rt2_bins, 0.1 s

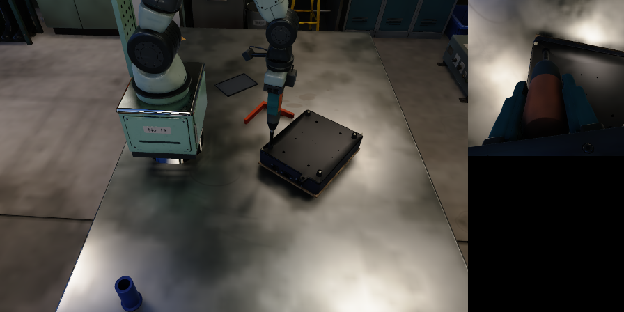R 318 -64 224, -1 0 -100, 26 96 0, 37. Camera 266 -872 831, -5 70 -71, 100 7 -1

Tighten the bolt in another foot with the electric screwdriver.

0 128 128 133 128 128 128 255
